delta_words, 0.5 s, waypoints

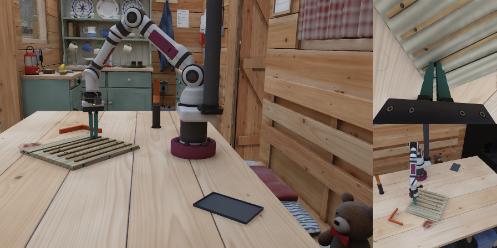R -368 355 1341, 0 100 0, -92 0 -40, 5. Camera 1149, 1 22 98, 100 -2 0

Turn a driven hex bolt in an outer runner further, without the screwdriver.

R up 2 tipaway 0 open 15
